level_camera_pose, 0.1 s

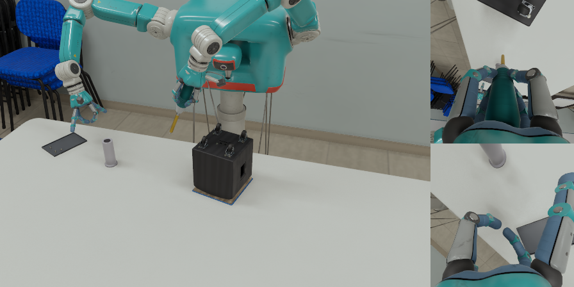R -491 829 1421, 29 93 -22, -86 36 36, 8, tips 0 -11 111, 96 0 108, 0 11 111, -96 0 109. L -105 615 1196, -36 92 12, 55 32 -77, 26, tips 0 20 122, 20 0 122, 0 -20 122, -21 0 122. Base. Camera 1693, -1 55 84, 100 1 0
R377707605529593478414536536008t500500500i500500500m500500500r500500500 L474654549464592512555532423026t500500500i500500500m500500500r500500500 B500500500

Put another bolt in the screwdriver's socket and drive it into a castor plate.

R368711605523596482426529561009t500501500 L480648542479598507553517417011t501470480i458502462m502540468r540503467
